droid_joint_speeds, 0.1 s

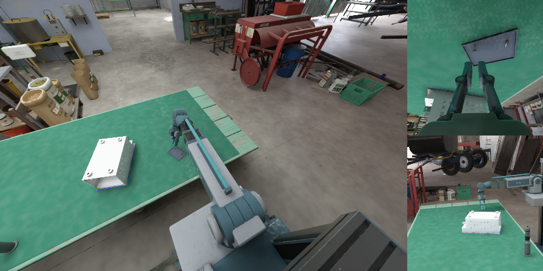R joints 3 88 54 54 18 -90 78, 610 42 69, -3 30 -95, -99 -15 -2, 11. Torso joints 580. Base. Head -28 50. Camera 23 133 806, 57 -31 -76, -47 -88 0

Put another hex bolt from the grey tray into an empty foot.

[0.06, -0.13, -0.001, 0.000, 0.07, 0.13, 0.06, 0.88, 0.000, 0.000, 0.000, 0.00, 0.00, 0.00]
